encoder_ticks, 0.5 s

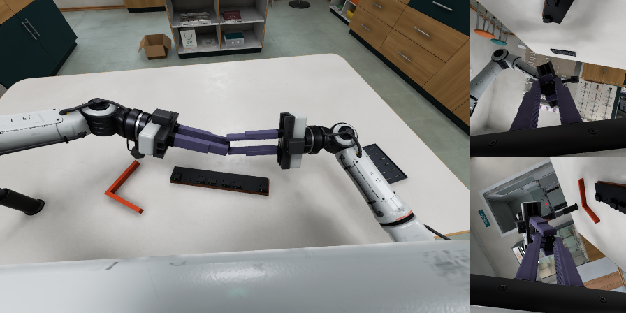R joints 14 28 -20 104 -65 66 49, 402 -10 186, -1 100 -1, -52 -1 -85, 22. L joints 82 53 -104 106 -16 40 103, 400 12 185, -11 -95 -29, 94 0 -34, 25. Torso joints 326. Base. Camera 141 -4 522, 56 -3 -83, -5 -100 0
2202,2371,1820,3232,1303,2805,2600,22,2978,2655,870,3253,1868,2499,3219,25,326,0,0,2048

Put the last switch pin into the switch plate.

2225,2354,1799,3211,1300,2815,2598,0,2975,2684,870,3268,1870,2494,3218,0,326,0,0,2078
